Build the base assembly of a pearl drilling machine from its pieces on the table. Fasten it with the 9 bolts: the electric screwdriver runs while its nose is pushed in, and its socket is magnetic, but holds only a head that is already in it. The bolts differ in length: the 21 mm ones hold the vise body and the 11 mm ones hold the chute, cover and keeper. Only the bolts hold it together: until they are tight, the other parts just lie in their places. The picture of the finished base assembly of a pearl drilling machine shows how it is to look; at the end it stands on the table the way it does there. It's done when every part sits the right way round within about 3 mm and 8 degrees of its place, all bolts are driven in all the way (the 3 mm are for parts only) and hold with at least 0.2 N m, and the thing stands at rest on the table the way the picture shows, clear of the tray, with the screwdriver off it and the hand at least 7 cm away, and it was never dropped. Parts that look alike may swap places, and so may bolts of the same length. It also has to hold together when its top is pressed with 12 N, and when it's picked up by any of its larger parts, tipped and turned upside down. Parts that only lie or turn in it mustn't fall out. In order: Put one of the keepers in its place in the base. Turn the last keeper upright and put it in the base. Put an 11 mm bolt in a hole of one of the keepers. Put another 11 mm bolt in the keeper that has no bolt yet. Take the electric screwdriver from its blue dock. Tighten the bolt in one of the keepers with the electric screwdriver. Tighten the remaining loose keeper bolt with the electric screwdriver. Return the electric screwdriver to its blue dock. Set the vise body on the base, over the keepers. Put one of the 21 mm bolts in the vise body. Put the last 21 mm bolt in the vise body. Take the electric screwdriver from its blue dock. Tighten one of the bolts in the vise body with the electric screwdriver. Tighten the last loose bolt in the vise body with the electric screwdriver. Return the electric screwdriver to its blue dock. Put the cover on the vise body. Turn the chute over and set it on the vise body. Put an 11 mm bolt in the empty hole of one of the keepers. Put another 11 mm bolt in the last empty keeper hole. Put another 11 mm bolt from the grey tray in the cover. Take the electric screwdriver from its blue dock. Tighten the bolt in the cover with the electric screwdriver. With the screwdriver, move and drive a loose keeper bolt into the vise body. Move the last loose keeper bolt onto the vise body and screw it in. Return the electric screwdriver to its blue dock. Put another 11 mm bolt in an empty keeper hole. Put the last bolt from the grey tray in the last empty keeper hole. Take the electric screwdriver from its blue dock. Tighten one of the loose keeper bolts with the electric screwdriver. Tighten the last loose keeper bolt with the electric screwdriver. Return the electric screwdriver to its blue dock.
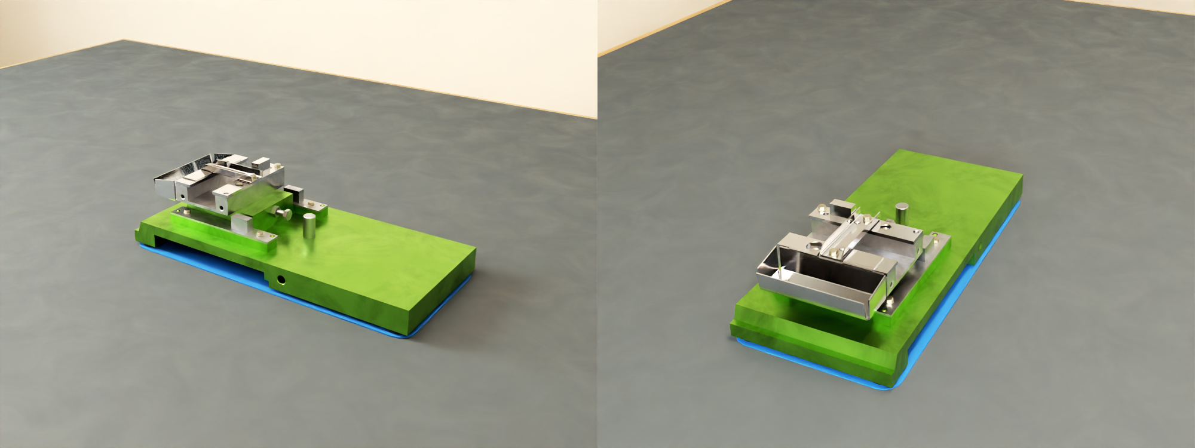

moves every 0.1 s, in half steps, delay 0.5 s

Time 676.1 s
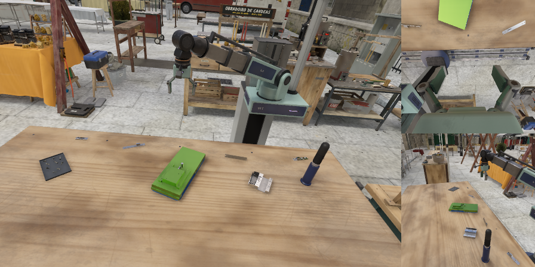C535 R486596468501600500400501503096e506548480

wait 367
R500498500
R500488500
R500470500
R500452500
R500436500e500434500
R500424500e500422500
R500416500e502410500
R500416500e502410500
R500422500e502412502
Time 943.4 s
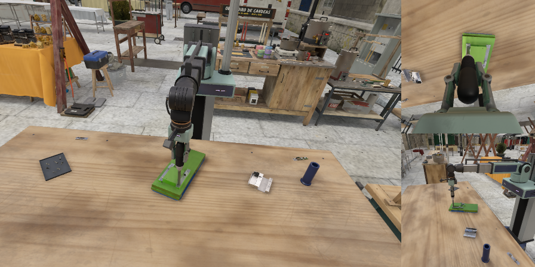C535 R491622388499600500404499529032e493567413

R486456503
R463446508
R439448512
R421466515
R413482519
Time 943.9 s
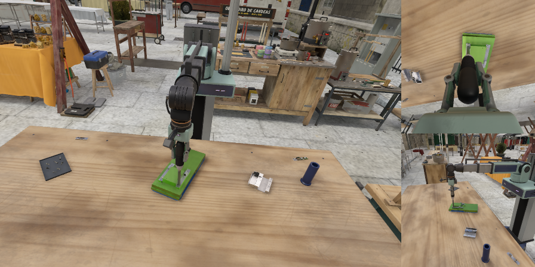C535 R491621388499600500404499529032e493566413

R423498517
R437514514
R457520510
R476522505
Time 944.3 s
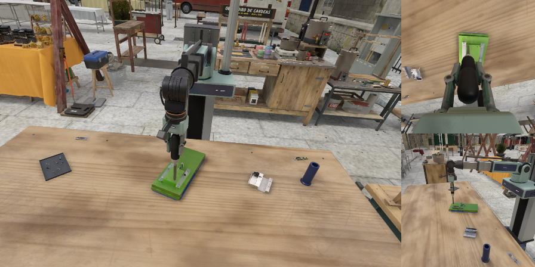C535 R485614389500600500404500529032e490560414

R490516503
hold
R500504500
hold
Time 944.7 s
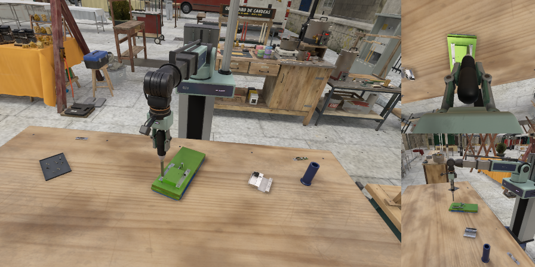C535 R473614392500600500404500529032e479559416

hold
hold
hold
hold
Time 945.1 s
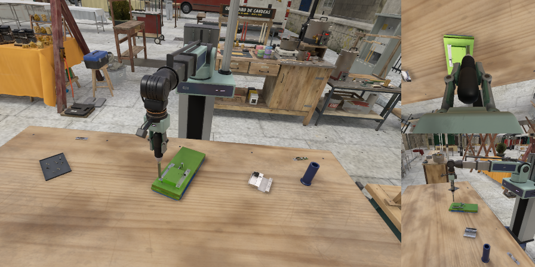C535 R471616392499600500404500529032e476562417

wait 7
R500498502
R504502508
R505506516
R509512519
R507514518
R505512512
R500506506
R498500504
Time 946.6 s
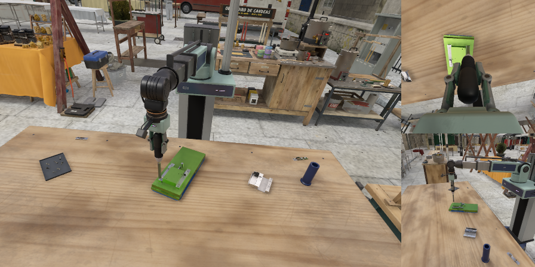C535 R471617393499600500404499529032e476562417

R496498504
R500500504
R504500506
R506500504
